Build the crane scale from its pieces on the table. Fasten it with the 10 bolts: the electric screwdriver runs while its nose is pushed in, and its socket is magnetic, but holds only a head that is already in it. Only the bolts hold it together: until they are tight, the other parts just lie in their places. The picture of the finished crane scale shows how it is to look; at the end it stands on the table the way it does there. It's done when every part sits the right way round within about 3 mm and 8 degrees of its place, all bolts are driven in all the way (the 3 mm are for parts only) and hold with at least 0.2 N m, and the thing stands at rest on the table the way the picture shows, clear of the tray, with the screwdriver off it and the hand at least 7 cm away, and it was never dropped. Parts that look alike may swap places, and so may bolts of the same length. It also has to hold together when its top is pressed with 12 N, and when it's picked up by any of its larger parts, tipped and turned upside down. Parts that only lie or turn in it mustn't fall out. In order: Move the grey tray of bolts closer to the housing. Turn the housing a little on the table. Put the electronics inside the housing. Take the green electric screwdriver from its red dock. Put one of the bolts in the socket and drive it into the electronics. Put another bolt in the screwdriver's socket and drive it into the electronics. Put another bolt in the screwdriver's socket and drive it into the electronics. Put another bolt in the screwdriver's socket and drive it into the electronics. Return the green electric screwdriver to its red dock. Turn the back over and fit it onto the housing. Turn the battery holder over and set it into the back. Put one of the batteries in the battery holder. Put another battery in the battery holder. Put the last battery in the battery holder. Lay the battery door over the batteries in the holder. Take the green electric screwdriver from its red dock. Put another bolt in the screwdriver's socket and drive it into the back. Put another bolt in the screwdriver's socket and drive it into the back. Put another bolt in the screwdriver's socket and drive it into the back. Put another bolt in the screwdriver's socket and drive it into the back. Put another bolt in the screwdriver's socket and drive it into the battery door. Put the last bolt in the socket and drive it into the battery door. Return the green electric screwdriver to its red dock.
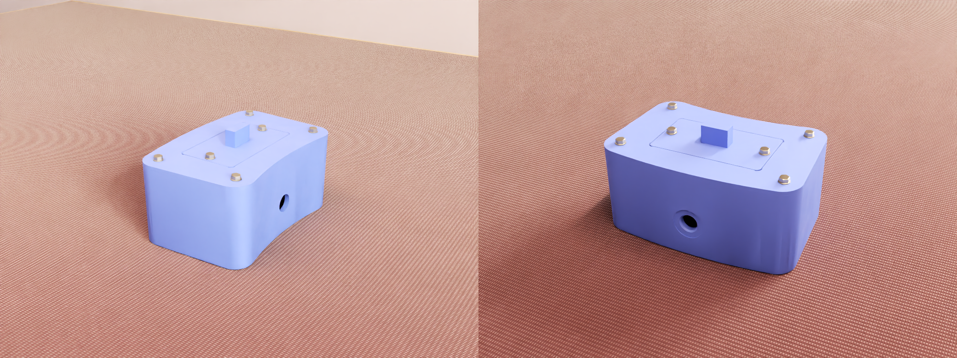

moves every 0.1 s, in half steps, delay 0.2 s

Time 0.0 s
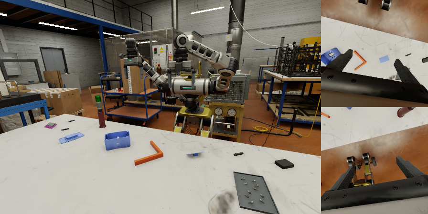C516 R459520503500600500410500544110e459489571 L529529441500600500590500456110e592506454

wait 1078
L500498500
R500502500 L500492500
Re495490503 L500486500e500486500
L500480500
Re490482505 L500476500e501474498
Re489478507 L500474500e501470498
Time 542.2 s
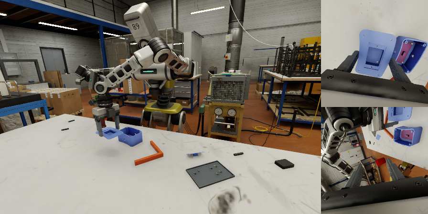C516 R432527456581542459462591519060e370512548 L440574415500600500562500578080e503484419

L524502531
L532504546504500498500
L540504555505500497500
L543504555507498498500
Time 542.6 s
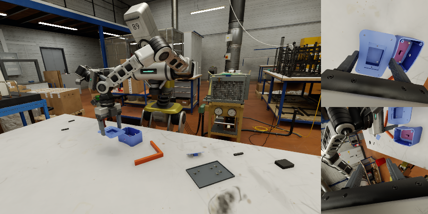C516 R432527456581542459462591519060e370512548 L443574420501600501562499578080e505481419

L543506555
L543508555504500498500
L537510550504500498500
L529512540504500498500
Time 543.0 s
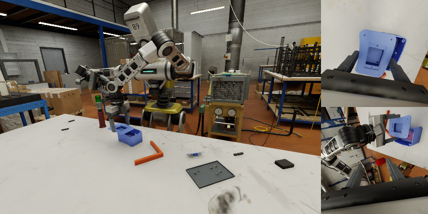C516 R432527456581542459462591519060e370512548 L452575432502600504561496579080e508477420

L519518527504500498500
L511524515
L503522505
L502514501
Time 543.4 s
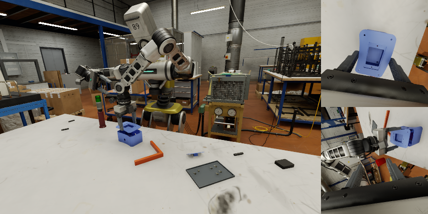C516 R432527456581542459462591519060e370512548 L458579439503600507561493579080e508477420

L501508498
hold
hold
hold
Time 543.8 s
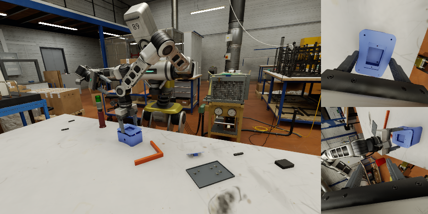C516 R432527456581542459462591519060e370512548 L458582439503600507561493579080e507478420

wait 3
L500502500
L498506499
L498508499
L501506498
L504504498498500499500
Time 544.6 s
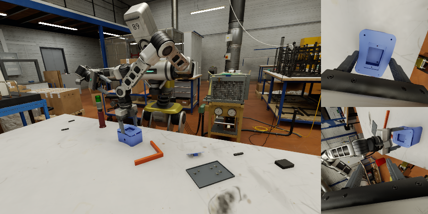C516 R432527456581542459462591519060e370512548 L458583439503600507561493579080e507479420

L504504498497500497500
L501504498497500497500
L498502499497500497500
L498502499497500497500
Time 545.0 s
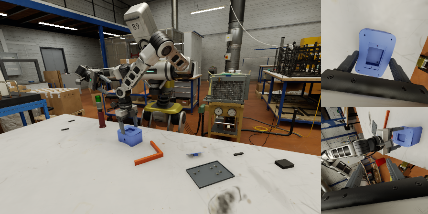C516 R432527456581542459462591519060e370512548 L458583439504600505561494579080e506478420

L498502499497500500500
L498504499493500505500
L500506500492500506500
L500504500493500505500e497498503
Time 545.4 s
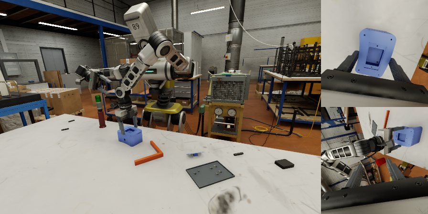C516 R432527456581542459462591519060e370512548 L458584438503600502561496579080e504477422

L500504500
hold
hold
hold
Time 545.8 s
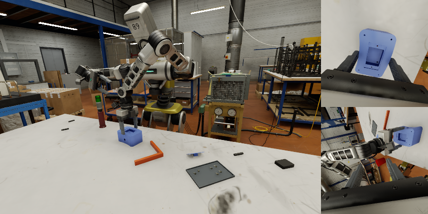C516 R432527456581542459462591519060e370512548 L458584439501600499561500579080e504477422

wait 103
L500502500500500500514
L500502500500500500510
hold
hold
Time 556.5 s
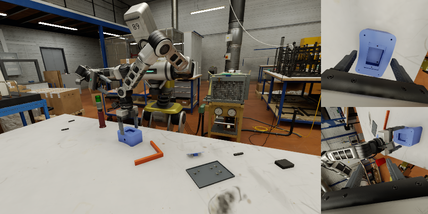C516 R432527456581542459462591519060e370512548 L458584438501600499561500579090e504477422

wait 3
L500492500
L499482502
L498468499
L496454492
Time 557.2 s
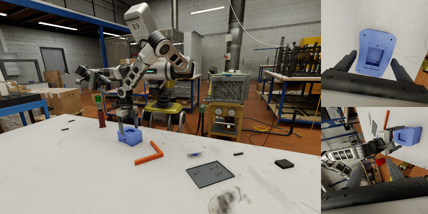C516 R432527456581542459462591519060e370512548 L458583439501600499561500579090e505476422

L492450472500498506500
L492456448504496511460
L494464424505492515500
L497472408504490517500
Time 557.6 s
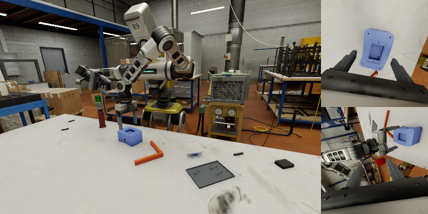C516 R432527456581542459462591519060e370512548 L457574435498600499561502579090e513473420

L505478399503490515500
L515484400501490514500e574534466
L526488401502488513500
L535492404501488511500
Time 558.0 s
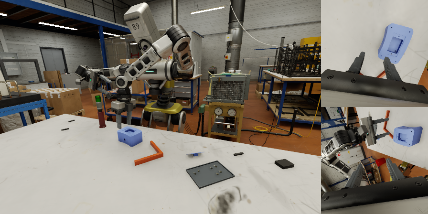C516 R432527456581542459462591519060e370512548 L457568415487599502555506584050e528477412

L544494409499488510500e564526483
L551498412499486507500e568536485
L563502414499486504500
L572506419497486503500
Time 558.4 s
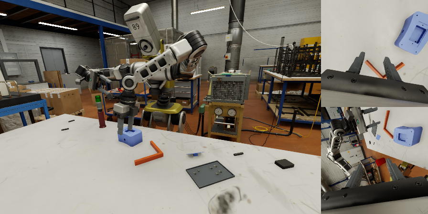C516 R432527456581542459462591519060e370512548 L465566395479598501546509588050e543484408

L575508424499488502500
L578512430499488502500e561536502
Re498496499 L581514435499486502500
L587514440500486500500
